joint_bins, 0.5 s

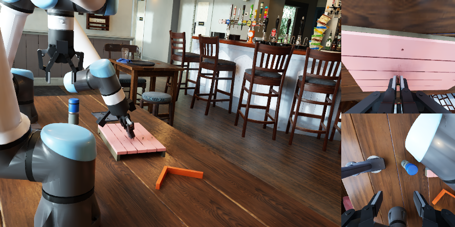R joints 58 -21 116 96 90 -22, 126 -60 1044, 0 0 -100, 98 -17 0, 64. L joints 51 22 118 156 113 47, 386 -45 831, 46 5 -89, 0 100 6, 6. Camera -118 -1096 1239, 52 81 -27, 85 -52 10

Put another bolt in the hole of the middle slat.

128 128 128 128 128 128 192 125 126 133 139 121 127 0
